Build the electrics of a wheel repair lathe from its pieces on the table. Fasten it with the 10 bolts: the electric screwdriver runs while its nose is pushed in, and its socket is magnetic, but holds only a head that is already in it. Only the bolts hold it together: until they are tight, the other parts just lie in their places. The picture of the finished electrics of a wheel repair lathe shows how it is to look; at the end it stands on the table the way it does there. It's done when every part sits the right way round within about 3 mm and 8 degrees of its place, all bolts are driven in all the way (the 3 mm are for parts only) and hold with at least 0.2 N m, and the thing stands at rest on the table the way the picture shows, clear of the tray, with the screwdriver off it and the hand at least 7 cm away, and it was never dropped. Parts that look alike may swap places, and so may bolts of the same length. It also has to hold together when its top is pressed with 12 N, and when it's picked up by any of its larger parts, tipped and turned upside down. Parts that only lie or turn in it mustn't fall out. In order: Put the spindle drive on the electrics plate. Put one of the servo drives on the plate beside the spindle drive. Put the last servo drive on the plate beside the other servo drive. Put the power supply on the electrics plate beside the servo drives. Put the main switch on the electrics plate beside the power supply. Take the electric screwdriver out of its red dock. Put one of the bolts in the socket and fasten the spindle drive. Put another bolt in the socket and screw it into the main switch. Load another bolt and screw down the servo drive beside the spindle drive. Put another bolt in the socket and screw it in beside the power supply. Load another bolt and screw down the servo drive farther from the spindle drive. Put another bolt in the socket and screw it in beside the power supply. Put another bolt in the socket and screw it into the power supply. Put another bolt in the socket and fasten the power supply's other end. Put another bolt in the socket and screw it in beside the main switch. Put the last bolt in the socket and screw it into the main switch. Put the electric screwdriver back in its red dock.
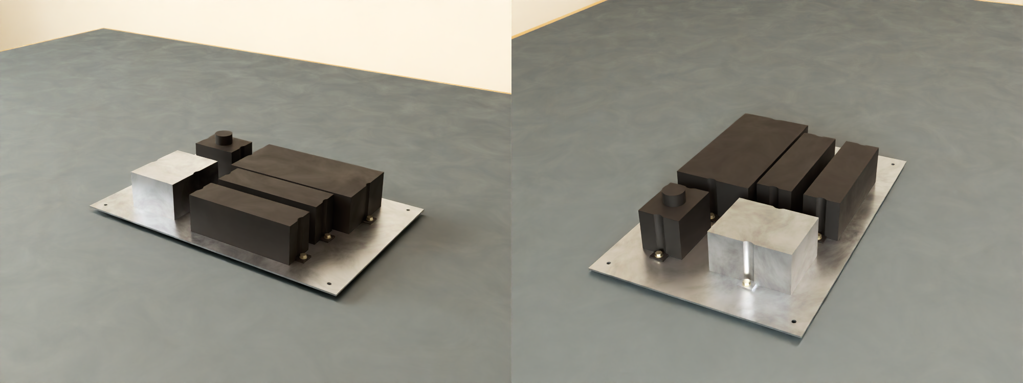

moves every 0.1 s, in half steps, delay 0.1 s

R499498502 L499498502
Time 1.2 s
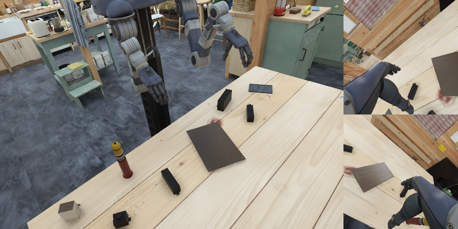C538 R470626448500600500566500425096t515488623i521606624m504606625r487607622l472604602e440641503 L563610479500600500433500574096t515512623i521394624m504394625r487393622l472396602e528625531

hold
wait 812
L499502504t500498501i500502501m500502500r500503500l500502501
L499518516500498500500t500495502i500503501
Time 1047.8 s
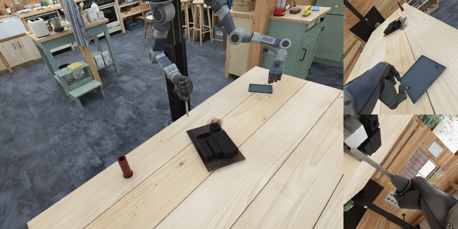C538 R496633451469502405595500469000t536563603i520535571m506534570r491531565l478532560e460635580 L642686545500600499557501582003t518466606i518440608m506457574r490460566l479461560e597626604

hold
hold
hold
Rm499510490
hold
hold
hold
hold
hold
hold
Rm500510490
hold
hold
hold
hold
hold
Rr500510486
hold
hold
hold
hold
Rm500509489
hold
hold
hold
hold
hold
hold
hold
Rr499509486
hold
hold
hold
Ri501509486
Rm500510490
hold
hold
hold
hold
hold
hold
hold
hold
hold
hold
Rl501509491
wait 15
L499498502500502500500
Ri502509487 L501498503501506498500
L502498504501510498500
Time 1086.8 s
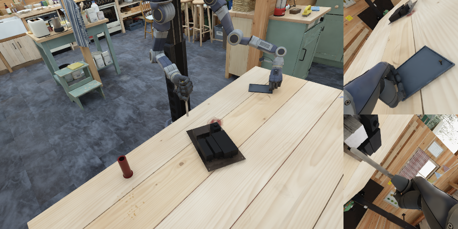C538 R496633451469502405595500469000t536563603i520535571m505534570r491531565l478532560e460634580 L644700545500600500539500592000t518458603i519444604m507457571r490459563l479461556e595627605

L502472501r500501503l500500502
L502458501
L499454502m500499502r500500501l500500502
L499458502
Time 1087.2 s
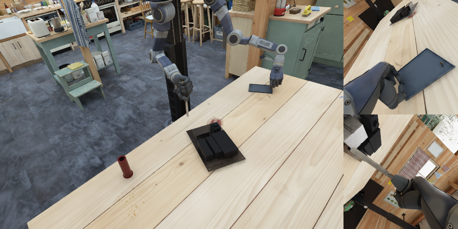C538 R496633451469502405595500469000t536563603i520535571m505534570r491531565l478532560e460634580 L644694545500600500539500592003t517466606i518440608m507457573r490460565l479461558e593628605

L501466503
L501476503
L499486502
L497490501
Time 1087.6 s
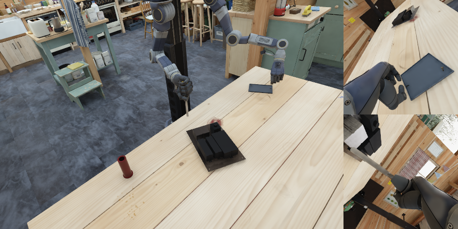C538 R496633451469502405595500469000t536563603i520535571m505534570r491531565l478532560e460634580 L645687545500600500539500592004t517466606i518440608m507456574r490460566l479461560e593629606

L499492502
hold
Rm500510490
L498498503
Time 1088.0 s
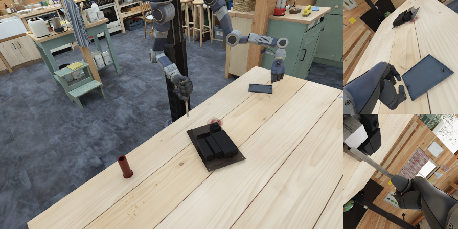C538 R496633451469502405595500469000t536563603i520535571m505534570r491531565l478532560e460634580 L644686545500600500539500592004t517466606i518440608m507456574r490460566l479461560e593629606

hold
hold
hold
hold
hold
hold
hold
hold
hold
hold
hold
hold
hold
hold
hold
hold
hold
hold
hold
hold
hold
hold
hold
hold
Rm500509489
hold
hold
hold
hold
Ri501509486
hold
hold
hold
hold
Rm500510490
hold
hold
hold
hold
hold
hold
hold
hold
hold
hold
hold
hold
hold
hold
hold
hold
Rm499510490
hold
Ri502509487
hold
hold
hold
Rr500509485
Ri501509487
Rm500510489
hold
hold
hold
hold
hold
hold
hold
Rm500510490
Rr499509486
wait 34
Rr499510486
hold
hold
hold
hold
hold
hold
hold
hold
hold
hold
hold
hold
hold
hold
hold
hold
hold
hold
Rr500510487
hold
hold
hold
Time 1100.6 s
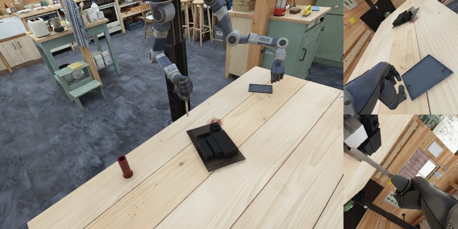C538 R496633451469502405595500469000t536563603i520535571m505534570r491531565l478532560e460634580 L644686546500600500539500592004t517466606i518440608m507456574r490460566l479461560e592629606

hold
hold
hold
hold
hold
Rm500509489r499509486
hold
hold
hold
hold
hold
hold
hold
hold
hold
hold
hold
Rm500510490
hold
hold
hold
hold
hold
hold
hold
hold
hold
Ri501509486
hold
hold
hold
hold
hold
hold
hold
hold
hold
hold
hold
hold
hold
hold
hold
Rl501509492
hold
hold
hold
hold
hold
hold
hold
hold
hold
hold
Rm499510489
hold
hold
hold
hold
hold
Ri502509487
hold
hold
Rm500510490
hold
hold
hold
hold
hold
hold
hold
Ri501509487
hold
hold
Rm500509489
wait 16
Rm501510490
hold
Rm500510490l502509491
hold
hold
hold
hold
hold
Rl501509492
hold
hold
hold
hold
hold
hold
hold
hold
hold
hold
hold
Rm499510490
hold
Ri501509486
hold
hold
hold
hold
hold
hold
Rm500510489
Rr499509485
hold
hold
hold
hold
hold
hold
hold
hold
hold
hold
Rm501510490
Ri502509487
hold
hold
Rm500510490
hold
Rr500510486
Ri501509487
Rm499510490
hold
hold
hold
hold
hold
hold
hold
Rr499509486
hold
hold
hold
Rl500508492
hold
hold
Rm500510489l501509492
hold
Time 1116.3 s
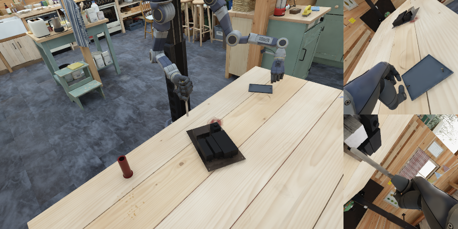C538 R496633451469502405595500469000t536563603i520535571m506534570r491531564l478532559e460634580 L644686546500600500539500592004t517466606i518440608m507456574r490460566l479461560e592629606

Rl502509492
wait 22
Rm500510490
hold
Rl502509491
hold
hold
hold
Rl502509492
hold
hold
hold
hold
L499500502
L499510502500502500500
L498522499500504500500
L498534499500506500500
L498540499498508499500
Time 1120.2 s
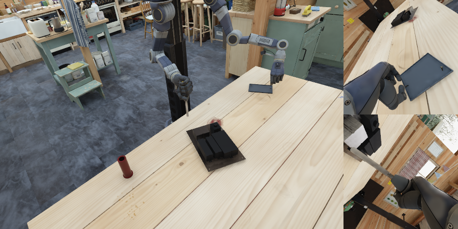C538 R496633451469502405595500469000t536563603i520535571m506534570r491531564l478532559e460634580 L644691545500600500542500591004t517466606i518440608m507456574r490460566l479461560e594628605

L499540502498510499500
L499536502500508500500
L499526502
L499516502
